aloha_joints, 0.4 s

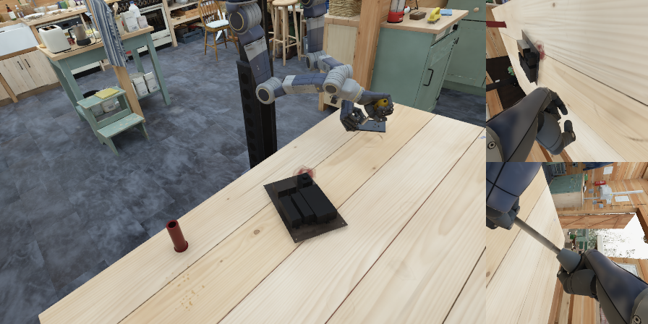R joints -13 22 3 83 22 -46 -83, 633 -71 966, 72 -19 -66, 33 94 10, 0, tips 36 65 101, 20 35 71, 6 34 70, -9 30 66, -22 29 63. L joints -7 8 -25 87 3 -51 -88, 504 9 860, 77 24 -59, 5 90 43, 4, tips 18 -33 106, 18 -61 108, 7 -43 74, -10 -41 66, -22 -40 60. Torso joints 677. Base. Camera 1006 -996 1562, -63 46 -62, 66 74 -12
[-0.127, 0.143, -0.430, 1.524, 0.048, -0.898, -1.531, 0.04, 0.018, -0.033, 0.106, 0.018, -0.061, 0.108, 0.007, -0.043, 0.074, -0.010, -0.041, 0.066, -0.022, -0.040, 0.060, -0.220, 0.376, 0.056, 1.444, 0.384, -0.796, -1.450, 0.00, 0.036, 0.065, 0.101, 0.020, 0.035, 0.071, 0.006, 0.034, 0.070, -0.009, 0.030, 0.066, -0.022, 0.029, 0.063, 0.677, 0.000, 0.000, 0.000]

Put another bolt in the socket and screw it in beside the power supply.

[-0.115, 0.082, -0.396, 1.579, 0.005, -0.872, -1.337, 0.04, 0.018, -0.034, 0.106, 0.018, -0.061, 0.108, 0.007, -0.043, 0.074, -0.010, -0.041, 0.065, -0.021, -0.040, 0.060, -0.223, 0.360, 0.083, 1.552, 0.167, -0.849, -1.284, 0.00, 0.034, 0.069, 0.099, 0.021, 0.042, 0.054, 0.006, 0.043, 0.058, -0.011, 0.043, 0.057, -0.020, 0.040, 0.048, 0.677, 0.000, 0.000, 0.000]
